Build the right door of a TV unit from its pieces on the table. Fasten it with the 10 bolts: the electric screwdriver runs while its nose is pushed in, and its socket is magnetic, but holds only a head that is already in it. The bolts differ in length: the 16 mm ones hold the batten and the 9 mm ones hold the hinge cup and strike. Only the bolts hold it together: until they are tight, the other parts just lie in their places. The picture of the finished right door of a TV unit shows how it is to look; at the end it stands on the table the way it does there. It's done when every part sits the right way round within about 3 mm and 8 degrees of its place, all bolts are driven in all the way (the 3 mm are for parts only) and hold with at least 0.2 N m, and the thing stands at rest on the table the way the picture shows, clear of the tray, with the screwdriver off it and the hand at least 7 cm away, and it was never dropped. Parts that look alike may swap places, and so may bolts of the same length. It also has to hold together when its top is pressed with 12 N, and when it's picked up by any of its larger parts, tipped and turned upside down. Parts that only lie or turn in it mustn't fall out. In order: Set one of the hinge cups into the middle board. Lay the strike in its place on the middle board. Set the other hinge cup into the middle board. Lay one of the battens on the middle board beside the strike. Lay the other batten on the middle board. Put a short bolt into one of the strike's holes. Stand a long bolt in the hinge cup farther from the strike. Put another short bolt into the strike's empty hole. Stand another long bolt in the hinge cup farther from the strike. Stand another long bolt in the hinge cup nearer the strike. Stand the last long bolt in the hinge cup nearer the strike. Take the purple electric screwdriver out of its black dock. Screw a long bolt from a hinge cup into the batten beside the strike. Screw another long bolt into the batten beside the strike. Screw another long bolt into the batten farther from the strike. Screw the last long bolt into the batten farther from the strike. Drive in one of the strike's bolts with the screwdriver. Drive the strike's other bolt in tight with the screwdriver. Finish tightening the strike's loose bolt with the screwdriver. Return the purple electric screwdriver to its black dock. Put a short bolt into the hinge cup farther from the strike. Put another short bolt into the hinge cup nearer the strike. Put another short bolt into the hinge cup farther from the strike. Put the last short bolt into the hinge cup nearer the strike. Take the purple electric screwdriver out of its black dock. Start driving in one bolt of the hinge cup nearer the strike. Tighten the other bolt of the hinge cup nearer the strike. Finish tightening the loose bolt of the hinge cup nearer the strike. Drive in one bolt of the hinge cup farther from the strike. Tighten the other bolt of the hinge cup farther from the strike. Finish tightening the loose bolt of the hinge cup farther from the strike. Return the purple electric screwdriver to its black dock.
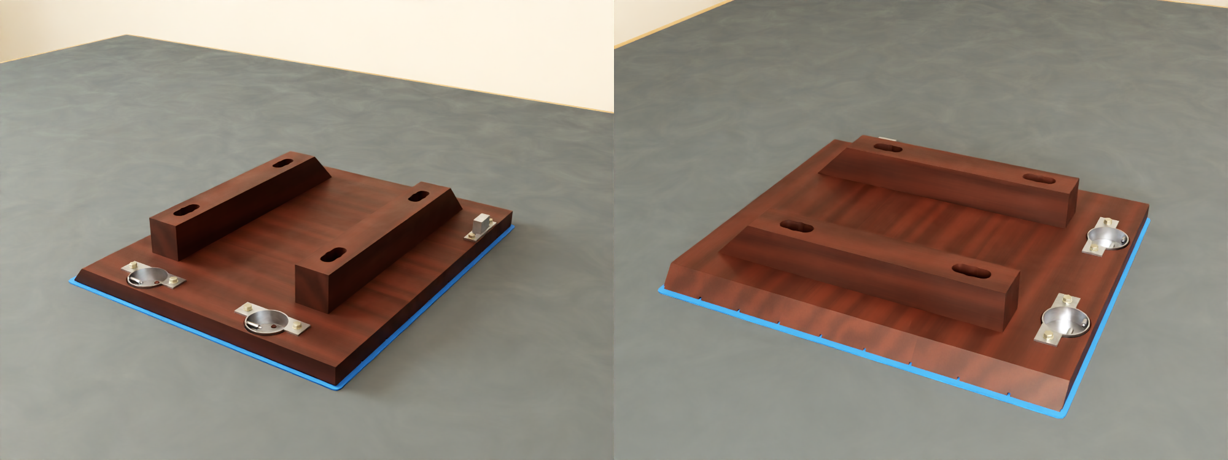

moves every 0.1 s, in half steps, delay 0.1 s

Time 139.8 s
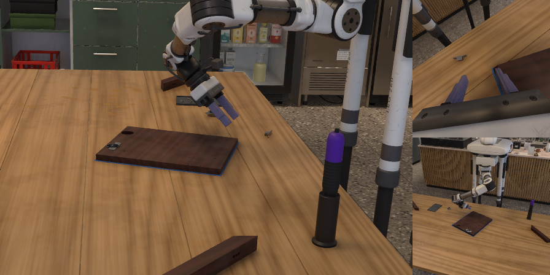C519 R527640700568569476467500405062e504555637

R565498539498502492500
R547498529498502494500
R530498519
R514500510
R504500504
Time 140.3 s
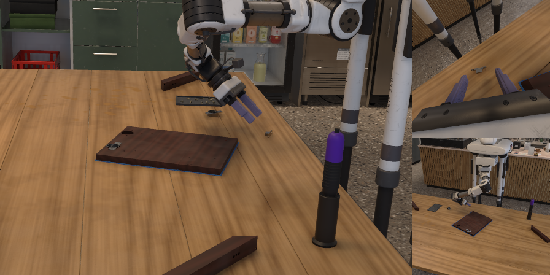C519 R542640709572564473465500406062e500560644

hold
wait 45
R500500500500500500468
R504506500
R510516500
R518526498
